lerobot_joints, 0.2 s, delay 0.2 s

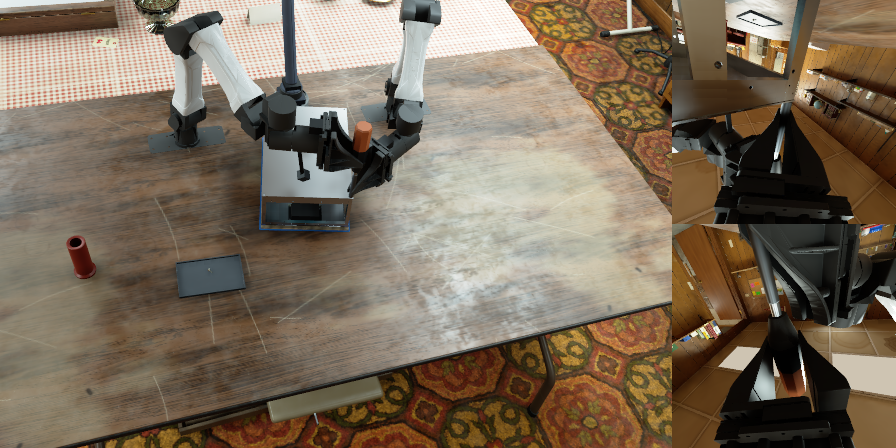R joints 27 8 113 -29 45 -2, 443 29 1005, 31 95 -2, -95 31 -2, 36. L joints 22 8 133 -43 51 -5, 443 31 902, 47 -88 -10, 88 47 0, 10. Camera 1401 -410 2071, -58 25 -78, 29 95 9
{"right_j1.pos": 27.0, "right_j2.pos": 7.5, "right_j3.pos": 113.2, "right_j4.pos": -29.5, "right_j5.pos": 45.2, "right_j6.pos": -1.9, "right_grip.pos": 48, "left_j1.pos": 22.2, "left_j2.pos": 7.7, "left_j3.pos": 133.4, "left_j4.pos": -43.3, "left_j5.pos": 50.7, "left_j6.pos": -4.7, "left_grip.pos": 14}

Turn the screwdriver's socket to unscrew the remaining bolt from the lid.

{"right_j1.pos": 27.0, "right_j2.pos": 7.5, "right_j3.pos": 113.2, "right_j4.pos": -29.5, "right_j5.pos": 45.2, "right_j6.pos": -1.9, "right_grip.pos": 35, "left_j1.pos": 22.2, "left_j2.pos": 7.7, "left_j3.pos": 133.4, "left_j4.pos": -43.3, "left_j5.pos": 50.7, "left_j6.pos": -4.7, "left_grip.pos": 0}
